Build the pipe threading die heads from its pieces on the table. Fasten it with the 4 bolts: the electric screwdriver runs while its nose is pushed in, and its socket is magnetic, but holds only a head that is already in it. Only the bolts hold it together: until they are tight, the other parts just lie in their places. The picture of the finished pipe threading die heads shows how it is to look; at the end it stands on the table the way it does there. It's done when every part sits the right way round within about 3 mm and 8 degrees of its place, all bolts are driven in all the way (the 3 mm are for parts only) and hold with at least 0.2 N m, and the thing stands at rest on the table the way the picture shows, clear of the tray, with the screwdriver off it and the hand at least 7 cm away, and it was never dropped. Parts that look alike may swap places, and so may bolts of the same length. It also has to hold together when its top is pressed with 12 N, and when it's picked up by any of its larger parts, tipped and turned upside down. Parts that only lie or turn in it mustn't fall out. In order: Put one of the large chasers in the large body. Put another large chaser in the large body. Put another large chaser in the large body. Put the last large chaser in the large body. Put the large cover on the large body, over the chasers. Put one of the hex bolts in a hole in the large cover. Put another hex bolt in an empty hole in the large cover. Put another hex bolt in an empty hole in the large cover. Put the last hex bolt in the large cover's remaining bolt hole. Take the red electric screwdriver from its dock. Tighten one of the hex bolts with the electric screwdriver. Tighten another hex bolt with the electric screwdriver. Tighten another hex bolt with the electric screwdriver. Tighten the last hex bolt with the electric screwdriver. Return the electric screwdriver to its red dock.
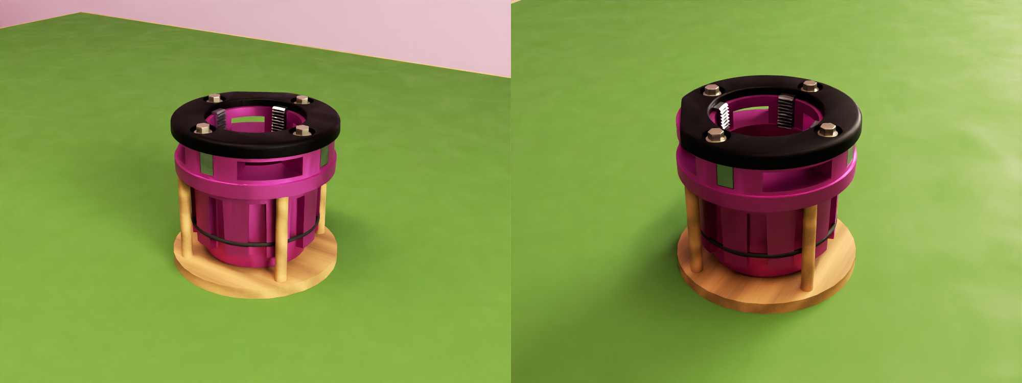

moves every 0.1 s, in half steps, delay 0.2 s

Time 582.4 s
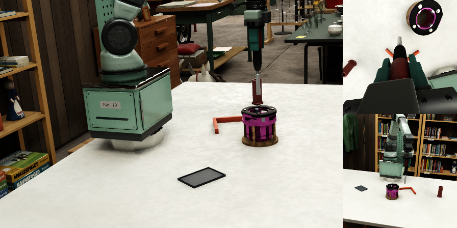C517 R567581681499600500449499414034e499479672

R513496599502480499500
R511498589500482500500
R511498589500482500500
R513502593500482500500
R513502599502482499500
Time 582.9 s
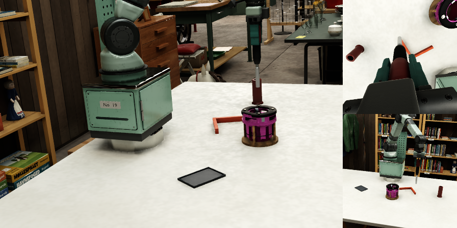C517 R570581705500600500465500406034e504483681

R514500601502480499500
R514498596500480500500
R512498591500482500500
R512500591500482500500
R514498595502482499500
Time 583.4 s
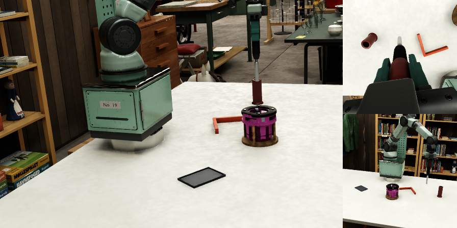C517 R574581730500600500481500402034e510490691

R515498594500482500500
R516498591502482499500
R514502577500484500500
R510506557501488497500
R505510535499492498500
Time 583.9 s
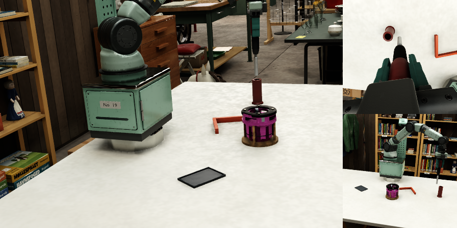C517 R577581754499600500497500400034e516502704

R501508517
R499504507
hold
hold
hold
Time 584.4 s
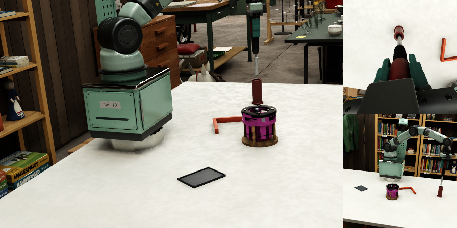C517 R578583762500600499503499400034e518509710

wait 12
R500500500
R500502500
R500506500
R500510500
R499514498
R500518496
